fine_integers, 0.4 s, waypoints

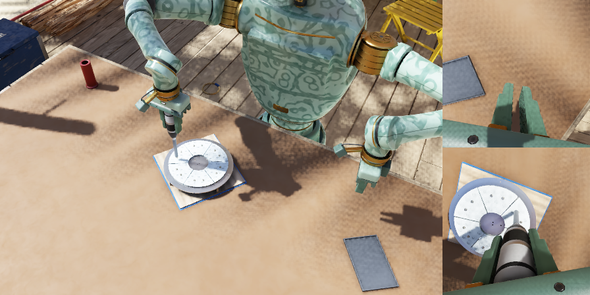R 551 -181 186, 0 1 -100, 1 -100 -1, 33. L 432 350 123, 0 1 -100, -99 -15 0, 10. Base. Camera 1157 340 976, -57 -34 -75, -51 86 0
55120,-18122,18588,-31337,-115,-36,3259,43220,34982,12279,-23769,20476,62,1029,0,0,0

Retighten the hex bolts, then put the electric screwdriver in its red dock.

58221,-15936,18543,-31331,-122,-36,2259,43237,35002,12222,-23778,20482,71,1029,4,-1,0
